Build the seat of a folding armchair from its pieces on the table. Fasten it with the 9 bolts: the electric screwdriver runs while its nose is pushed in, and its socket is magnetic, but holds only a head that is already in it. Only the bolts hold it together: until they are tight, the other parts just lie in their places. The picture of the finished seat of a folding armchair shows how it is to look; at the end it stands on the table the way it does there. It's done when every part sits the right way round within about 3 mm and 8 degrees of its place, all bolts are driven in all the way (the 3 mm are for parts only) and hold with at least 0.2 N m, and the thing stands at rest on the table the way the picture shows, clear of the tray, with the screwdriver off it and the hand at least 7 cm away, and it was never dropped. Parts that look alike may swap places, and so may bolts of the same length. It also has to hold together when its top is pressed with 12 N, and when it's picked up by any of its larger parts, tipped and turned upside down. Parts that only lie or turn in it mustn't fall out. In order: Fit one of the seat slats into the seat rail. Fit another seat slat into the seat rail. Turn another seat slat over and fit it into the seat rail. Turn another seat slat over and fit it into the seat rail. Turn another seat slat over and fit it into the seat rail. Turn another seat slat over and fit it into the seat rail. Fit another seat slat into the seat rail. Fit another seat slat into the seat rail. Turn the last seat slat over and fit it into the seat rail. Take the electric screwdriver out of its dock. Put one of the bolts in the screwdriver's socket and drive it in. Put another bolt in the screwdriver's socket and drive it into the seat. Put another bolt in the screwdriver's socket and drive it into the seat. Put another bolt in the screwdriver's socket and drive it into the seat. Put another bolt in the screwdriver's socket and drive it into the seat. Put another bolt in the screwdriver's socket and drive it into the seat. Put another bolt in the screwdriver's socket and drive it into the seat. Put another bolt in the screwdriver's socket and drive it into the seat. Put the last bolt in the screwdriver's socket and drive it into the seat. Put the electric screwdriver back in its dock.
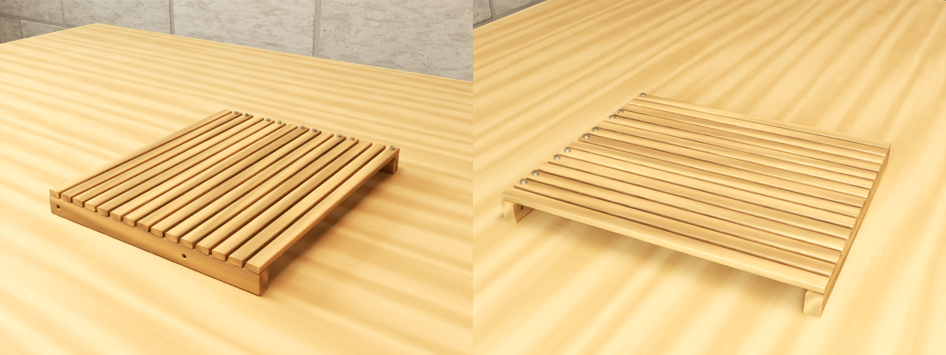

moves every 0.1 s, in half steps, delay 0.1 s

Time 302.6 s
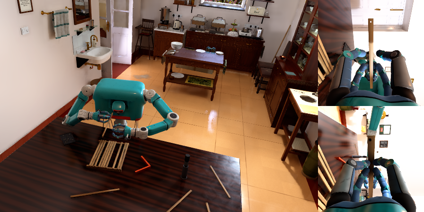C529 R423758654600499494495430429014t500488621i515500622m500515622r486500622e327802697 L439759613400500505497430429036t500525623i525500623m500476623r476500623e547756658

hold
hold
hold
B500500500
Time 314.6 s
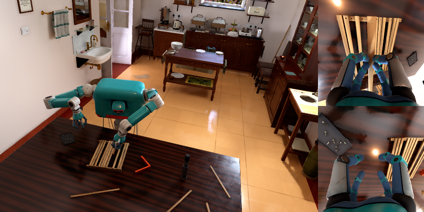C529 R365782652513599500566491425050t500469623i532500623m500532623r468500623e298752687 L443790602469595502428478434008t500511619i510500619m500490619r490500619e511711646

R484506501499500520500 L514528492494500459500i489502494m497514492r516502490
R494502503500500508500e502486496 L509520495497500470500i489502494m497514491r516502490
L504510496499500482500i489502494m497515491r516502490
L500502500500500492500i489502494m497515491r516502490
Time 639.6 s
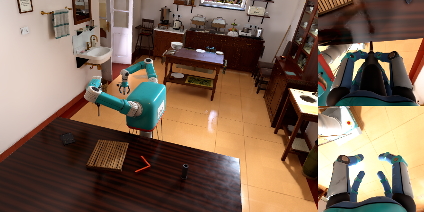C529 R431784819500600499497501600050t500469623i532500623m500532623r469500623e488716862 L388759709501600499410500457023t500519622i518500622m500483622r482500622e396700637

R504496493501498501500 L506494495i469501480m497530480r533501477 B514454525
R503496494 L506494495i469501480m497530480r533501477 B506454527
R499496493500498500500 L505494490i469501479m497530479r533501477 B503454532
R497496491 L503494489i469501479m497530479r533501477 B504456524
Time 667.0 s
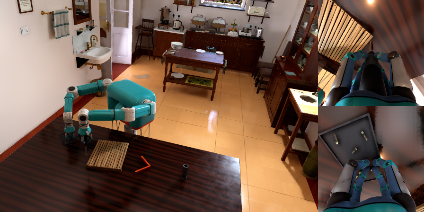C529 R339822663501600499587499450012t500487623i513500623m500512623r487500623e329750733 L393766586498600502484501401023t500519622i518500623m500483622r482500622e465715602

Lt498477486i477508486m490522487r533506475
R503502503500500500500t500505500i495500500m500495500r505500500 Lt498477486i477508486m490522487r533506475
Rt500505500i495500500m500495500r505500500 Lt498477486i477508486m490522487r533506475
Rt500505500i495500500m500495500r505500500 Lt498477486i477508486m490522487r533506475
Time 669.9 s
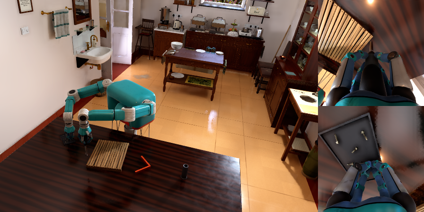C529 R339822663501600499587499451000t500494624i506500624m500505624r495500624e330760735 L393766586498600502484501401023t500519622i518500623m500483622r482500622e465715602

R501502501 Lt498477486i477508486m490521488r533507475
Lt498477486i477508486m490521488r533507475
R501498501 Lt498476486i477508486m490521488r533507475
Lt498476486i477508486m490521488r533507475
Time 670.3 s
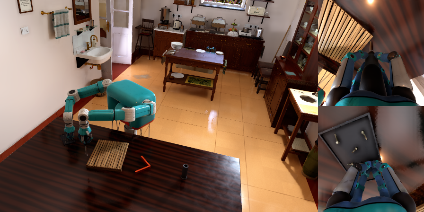C529 R339822663500600499587499450000t500494624i506500624m500505624r495500624e330760735 L393766586498600502484501401023t500519622i518500623m500483622r482500622e465715602

R501502501 Lt498477486i477508486m490521488r533507475
Lt498477486i477508486m490521488r533507475
R500498503 Lt498477486i477508486m490521488r533507475
Lt498477486i477508486m490521488r533507475
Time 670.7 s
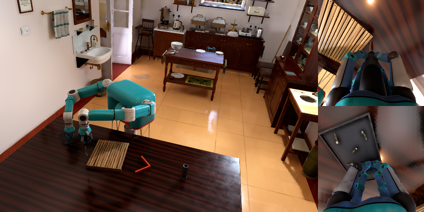C529 R339822663500600499587499450000t500494624i506500624m500505624r495500624e330760735 L393766586498600502484501401023t500519622i518500623m500483622r482500622e465715602

R501502501 Lt498477486i477508486m490521488r533507475
Lt498477486i477508486m490521488r533507475
R503498503 Lt498477486i477508486m490521488r533507475
Lt498477486i477508486m490521488r533507475
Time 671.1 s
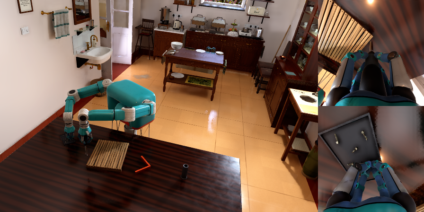C529 R339822663500600499587499450000t500494624i506500624m500505624r495500624e330760735 L393766586498600502484501401023t500519622i518500623m500483622r482500622e465715602

L498496507500506503500t498477486i477508486m490521488r533507475
R501488501 L494496520501520507500t498477486i477508486m490521488r533507475
R501478501500498500500 L489500535500540511500t498477486i477508486m490521488r533507475
R497474500500496497500 L483502555500560517500t498477486i477508486m490521488r533507475
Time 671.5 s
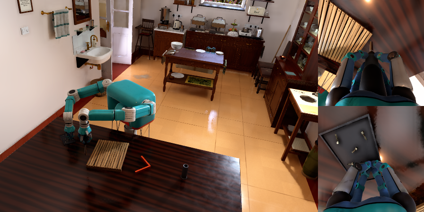C529 R339821663501600499587499451000t500494624i506500624m500505624r495500624e329759735 L392766588495600503473501404023t500519622i518500623m500483622r482500622e465716602

R494476503497488494500 L478504567498574521500t498477486i477508486m490521488r533507475
R487480504495474489500 L475504570494580522500t498477486i477508486m490521488r533507475
R483484505493462481500 L474504571489580524500t498477486i477508486m490521488r533507475
R479484506489452477500 L474504571488580525500t498477486i477508486m490521488r533507475
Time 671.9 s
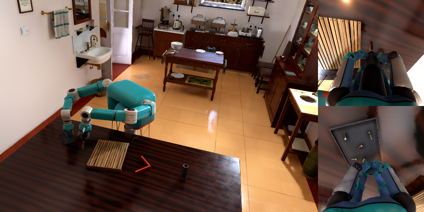C529 R337817664507600498593492463000t500494624i506500624m500505624r495500624e328757737 L387768602482598505427490433023t500519622i518500623m500483622r482500622e468717600

R479482506487448477500 L474502571487580526500t498477486i477508486m490521488r533507475
R479482506482448478500 L475502570484578526500t498477486i477508486m490521488r533507475e499508499
R480482508479448478500 L475504570478578526500t498477486i477508486m490521488r533507475
R477482508478448480500 L474502571477576528500t498476486i477508486m490521488r533507475
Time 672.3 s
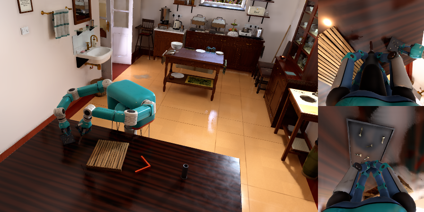C529 R332814664526596493597474502000t500494624i506500624m500505624r495500624e327758740 L380770617468594509406469487023t500519622i518500623m500483622r482500622e469720599

R476482506475450479500 L474500574474576528500t498477486i477508486m490521488r533507475
R479484506475452479500 L472500573469574529500t498477486i477508486m490521488r533507475
R481486507476458484500 L472502573468572530500t498477486i477508486m490521488r533507475
R489488505482470490500 L472504573465570530500t498477486i477508486m490521488r533507475
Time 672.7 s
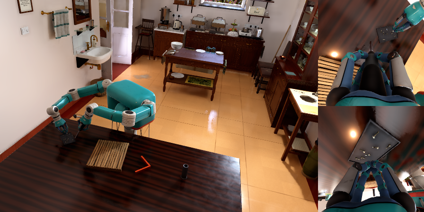C529 R328810666544589489584464541000t500494624i506500624m500505624r495500624e327760741 L373771633454588511424454546023t500519622i518500623m500483622r482500622e466722600

R493490504487482493500 L474502571462570530500t498477486i477508486m490521488r533507475
R497494503494492497500 L472502573461568531500t498477486i477508486m490521488r533507475
L473506570458564531500t498477486i477508486m490521488r533507475e470504518
L471512563461556529500t498477486i477508486m490521488r533507475
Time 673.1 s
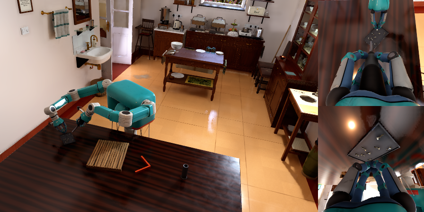C529 R326809666549586487577464553000t500494624i506500624m500505624r495500624e328761740 L367772649441579515470462587023t500519622i518500623m500483622r482500622e460725602

L472514552470542523500t498477486i477508486m490521488r533507475
L474522530484522512500t498477486i477508486m490521488r533507475
L478520512t498477486i477508486m490521488r533507475
L489510503t498477486i477508486m490521488r533507475
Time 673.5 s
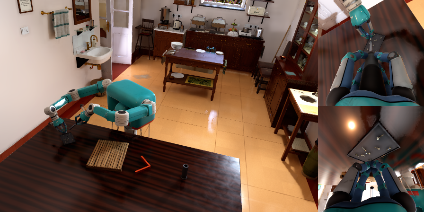C529 R326809666549586487577464553000t500494624i506500624m500505624r495500624e328760740 L360777658435574516498477597023t500519622i518500623m500483622r482500622e453727606

L499500501t498477486i477508486m490521488r533507475
L504496502500500500500t498477486i477508486m490521488r533507475
Lt498477486i476508486m490521488r533507475
Lt498477486i476508486m490521488r533507475
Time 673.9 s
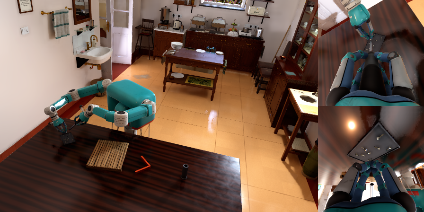C529 R326809666549586487577464553000t500494624i506500624m500505624r495500624e328760740 L359778658435574516498477597023t500519622i518500623m500483622r482500622e452729607

Lt498477486i477508486m490521488r533507475
Lt498477486i477508486m490521488r533507475
Lt498477485i477509485m490521488r533507475
Lt498477485i476509485m490521488r533507475
Lt498477486i477509486m490521488r533507475
Lt498478487i477509486m490521488r533507475
Lt498478487i477509486m490521488r533507475
Lt498477486i477509486m490521488r533507475
Lt498477486i477509486m490521488r533507475
Lt498478487i477509486m490521488r533507475
Lt498478487i477509486m490521488r533507475
Lt498477486i477509486m490521488r533507475
L501496501t498477486i477509486m490521488r533507475
Lt498478486i477509486m490521488r533507475
Lt498478487i477509486m490521488r533507475
Lt498477486i477509486m490521488r533507475
Lt498477486i477509486m490521488r533507475
Lt498478487i477509486m490521488r533507475
Lt498478487i477509486m490521488r533507475
Lt498477486i477509486m490521488r533507475
Lt498477486i477509486m490521488r533507475
Lt498478487i477509486m490521488r533507475
Lt498478487i477509486m490521488r533507475
Lt498477486i477509486m490521488r533507475
Lt498477486i477509486m490521488r533507475
Lt498478487i477509486m490521488r533507475
Lt498478487i477509486m490521488r533507475
Lt498477486i477509486m490521488r533507475
Lt498477486i477509486m490521488r533507474
Lt498478487i477509486m490521488r533507475
Lt498478487i477509486m490521488r533507475
L500496500504494499500t498477486i476509486m490521488r533507475
L501498499514484495500t498477486i476509486m490521488r533507475
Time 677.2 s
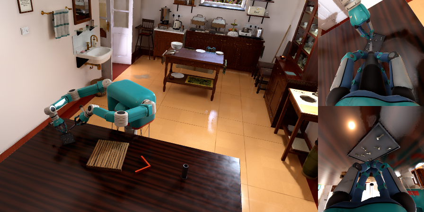C529 R326809666549586487577464553000t500494624i506500624m500505624r495500624e328760740 L359778658435574516498476597023t500519622i518500622m500483622r482500622e452729607

L501500499520478495500t498477486i476509486m490521488r533507475
L501500499520478495500t498478487i477509486m490521488r533507475
L500498500516484496500t498478487i477509486m490521488r533507475
Lt498477486i476509486m490521488r533507475
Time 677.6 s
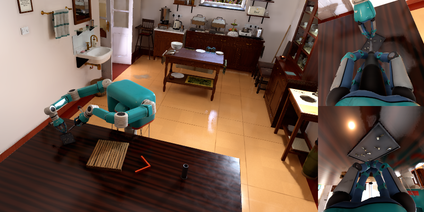C529 R326809666549586487577464553000t500494624i506500624m500505624r495500624e328760740 L359779657435574517484465592023t500519622i518500622m500483622r482500622e452731607

Lt498477486i476509486m490521488r533507474
Lt498477486i476509486m490521488r533507474
Lt498478487i476509486m490521488r533507475
Lt498478487i476509486m490521488r533507475
Lt498477486i476509486m490521488r533507475
Lt498477486i476509486m490521488r533507475
Lt498477486i476509486m490521488r533507475
Lt498478487i476509486m490521488r533507475
Lt498478487i476509486m490521488r533507475
Lt498477486i476509486m490521488r533507475
Lt498477486i476509486m490521488r533507475
Lt498477486i476509486m490521488r533507475
Lt498478486i476509486m490521488r533507475
Lt498478487i476509486m490521488r533507475
Lt498477486i476509486m490521488r533507475
Lt498477486i476509486m490520488r533507475
Lt498477486i476509486m490521488r533507475
Lt498478486i476509486m490521488r533507475
Lt498478486i476509486m490521488r533507475
Lt498477486i476509486m490521488r533507475
Lt498477486i476509486m490520488r533507475
Lt498477486i476509486m490521488r533507475
Lt498477486i476509486m490521488r533507475
Lt498477486i476509486m490521488r533507475
Lt498477486i476509486m490521488r533507475
Lt498477486i476509486m490521488r533507475
Lt498477486i476509486m490520488r533507475
Lt498477486i476509486m490520488r533507475
Lt498477486i476509486m490521488r533507475
L501496501t498477486i476509486m490521488r533507475
L494502503t498477486i476509486m490521488r533507475
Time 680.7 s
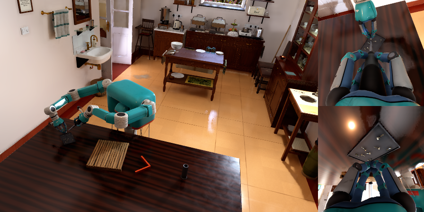C529 R326809666549586487577464553000t500494624i506500624m500505624r495500624e328760740 L359779657435574517481462591023t500519622i518500622m500483622r482500622e452732607

L487508507497502500500t498477486i476509486m490521488r533507475
L483514508496504501500t498477486i476509486m490521488r533507475
L483512508t498477486i476509486m490521488r533507475
L483510505497502500500t498477486i476509486m490520488r533507475
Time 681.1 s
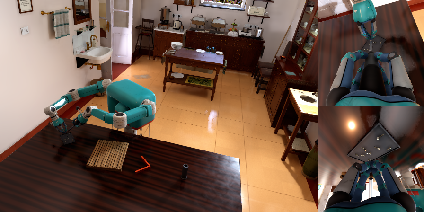C529 R326809666549586487577464553000t500494624i506500624m500505624r495500624e328760740 L356782658435574517482464592023t500519622i518500622m500483622r482500622e450733608

L486506505t498477486i476509486m490521488r533507475
L493502504499502501500t498477486i476509486m490521488r533507475
Lt498477486i476509486m490521488r533507475
Lt498477486i476509486m490520488r533507475
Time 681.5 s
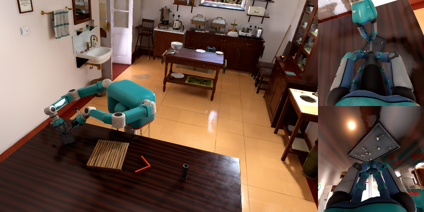C529 R326809666549586487577464553000t500494624i506500624m500505624r495500624e328760740 L353784659435574517484465592023t500519622i518500622m500483622r482500622e447735610

Lt498477486i476509486m490520488r533507475
Lt498477486i476509486m490521488r533507475
Lt498477486i476509486m490521488r533507475
Lt498477486i476509486m490520488r533508475
Lt498477486i476509486m490520488r533508475
Lt498477486i476509486m490520488r533508475
Lt498477486i476509486m490520488r533508475
Lt498477486i476509486m490520488r533508475
Lt498477486i476509486m490520488r533508475
Lt498477486i476509486m490520488r533508475
Lt498477486i476509486m490520488r533508475
Lt498477486i476509486m490520488r533508475
Lt498477486i476509486m490520488r533508475
Lt498477486i476509486m490520488r533508475
Lt498477486i476509486m490520488r533508475
Lt498477486i476509486m490520488r533508475
Lt498477486i476509486m490520488r533508475
Lt498477486i476509486m490520488r533508475
Lt498477486i476509486m490520488r533508475
Lt498477486i476509486m490520488r533508475
Lt498477486i476509486m490520488r533508475
L501498501t498477486i476509486m490520488r533508475
L500500503t498477486i476509486m490520488r533508475
L498502504t498477486i476509486m490520488r533508475
L500500503t498477486i476509486m490520488r533508475
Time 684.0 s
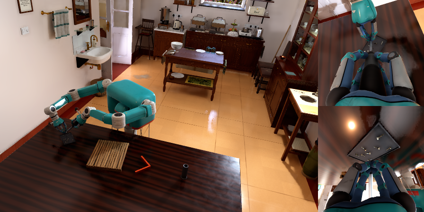C529 R326809666549586487577464553000t500494624i506500624m500505624r495500624e328760740 L353784659435574517484465592023t500519622i518500622m500483622r482500622e447735610

L501498501t498477486i476509486m490520488r533508475
L501498501t498477486i476509486m490520488r533508475
Lt498477486i476509486m490520489r533508476
Lt498477486i476509486m490520489r533508476
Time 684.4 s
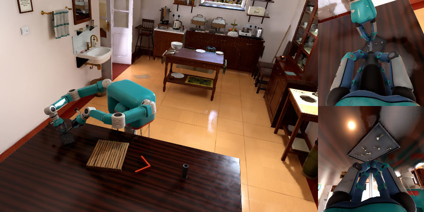C529 R326809666549586487577464553000t500494624i506500624m500505624r495500624e328760740 L352785659435574517484465592023t500519622i518500622m500483622r482500622e447735611

L501496499t498477486i476509486m490520488r533508475
Lt498477486i476509486m490520488r533508475
L503498500t498477486i476509486m490520488r533508475
Lt498477486i476509486m490520489r533508476
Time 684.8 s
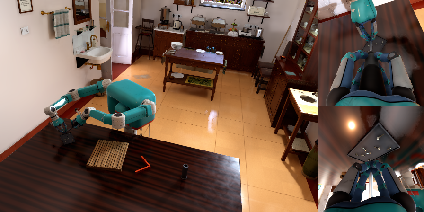C529 R326809666549586487577464553000t500494624i506500624m500505624r495500624e328760740 L352785659435574517484465592023t500519622i518500622m500483622r482500622e447736611

L503496503t498477486i476509486m490520489r533508476
Lt498477486i476509486m490520488r533508475
L500494503t498477486i476509486m490520488r533508475
Lt498477486i476509486m490520489r533508476
L500496500t498477486i476509486m490520489r533508476
Lt498477486i476509486m490520488r533508475
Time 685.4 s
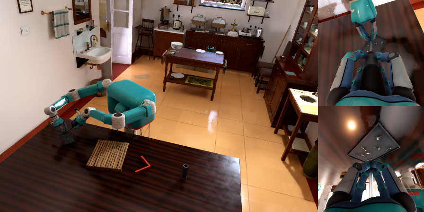C529 R326809666549586487577464553000t500494624i506500624m500505624r495500624e328760740 L352785659435574517484465592023t500519622i518500622m500483622r482500622e447736611

Lt498477486i476509486m490520488r533508475
L503498500t498477486i476509486m490520489r533508476
Lt498477486i476509486m490520489r533508476
Lt498477486i476509486m490520489r533508475
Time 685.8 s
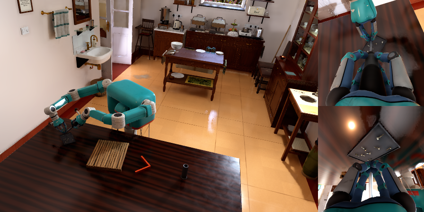C529 R326809666549586487577464553000t500494624i506500624m500505624r495500624e328760740 L352786659435574517484465592023t500519622i518500622m500483622r482500622e447736611

L503496503t498477487i476509486m490520489r533508475
Lt498477487i476509486m490520489r533508475
L500496503t498477486i476509486m490520489r533508475
Lt498476485i476509486m490520489r533508475
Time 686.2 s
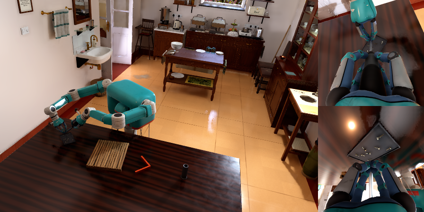C529 R326809666549586487577464553000t500494624i506500624m500505624r495500624e328760740 L352786659435574517484465592023t500519622i518500622m500483622r482500622e447736611

L500496500t498476485i476509486m490520489r533508475
Lt498476485i476509486m490520489r533508475
Lt498477486i476509486m490520489r533508476
L503496500t498477486i476509486m490520489r533508476
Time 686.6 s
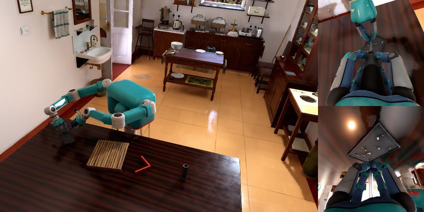C529 R326809666549586487577464553000t500494624i506500624m500505624r495500624e328760740 L352786659435574517484465592023t500519622i518500622m500483622r482500622e447736611

L504496502t498476485i476509485m490520488r533508475
Lt498476485i476509485m490520488r533508474
Lt498476485i476509485m490520488r534508474
L501496501t498477486i476509486m490520489r534508474
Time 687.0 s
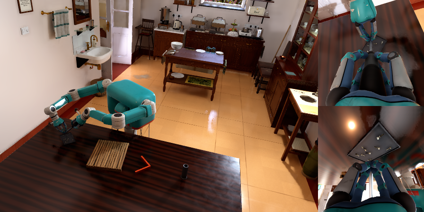C529 R326809666549586487577464553000t500494624i506500624m500505624r495500624e328760740 L352786659435574517484465592023t500519622i518500622m500483622r482500622e447736611

Lt498477485i476509485m490520488r534508474
L500496503t498476485i476509485m490520488r533508474
L499496501t498476485i476509485m490520488r533508474
Lt498477486i476509486m490520489r533508475
Lt498477486i476509485m490520488r533508475
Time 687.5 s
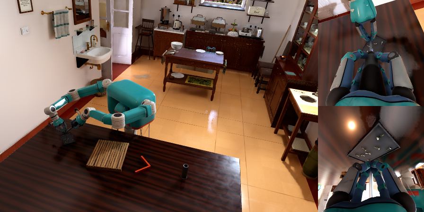C529 R326809666549587487577464553000t500494624i506500624m500505624r495500624e328760740 L352786659435574517484465592023t500519622i518500622m500483622r482500622e446736611

Lt498477486i476509485m490520488r533508475
L501498501t498477486i476509486m490520489r533508476
Lt498477486i476509486m490520489r533508476
Lt498477486i476509486m490520489r533508475
L501496501t498477486i476509486m490520489r533508475
Rt500514492i482500489m500483489r517500489 Lt498477486i476509486m490520489r533508475
Rt500512494i485500491m500486492r515500491 Lt498477486i476509486m490520489r533508475
Rt500510495i487500493m500488493r513500493 Lt498477486i476509486m490520489r533508475
R499500501t500509495i488500493m500489494r511500494 Lt498477486i476509486m490520489r533508475
R494506503t500509495i489500494m500490494r511500494 Lt498477486i476509486m490520489r533508476
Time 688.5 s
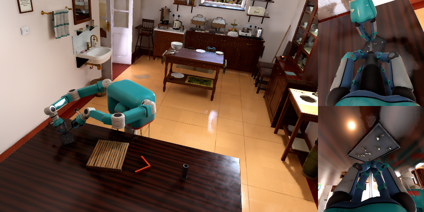C529 R326809666549586487577464553000t500494625i507500624m500506624r495500624e328760740 L352786659435574517484465592023t500519622i518500622m500483622r482500622e446736611

R487514507t500508496m500491495r510500495 Lt498476485i476509486m490520489r533508475
R481520507i490500495r509500495 Lt498476485i476509486m490520489r533508475
R480522508m500492496 Lt498477486i476509486m490520489r533508475
R480522508t500508496i491500495r509500495 Lt498477485i476509485m490520488r534508474
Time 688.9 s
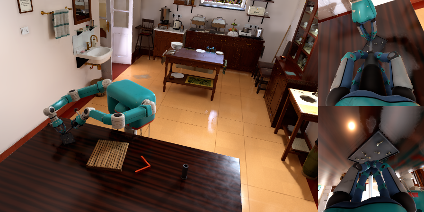C529 R323813667549586487577464553000t500493625i507500625m500506624r494500624e329761739 L352786659435574517484465592023t500519622i518500622m500483622r482500622e446736611

R486514505t500507496 Lt498476485i476509485m490520488r534508474
Rr508500496 Lt498476485i476509485m490520488r533508474
Lt498477486i475509486m490520489r533508475
R501496501m500493496 Lt498477486i475509486m490520489r533508475
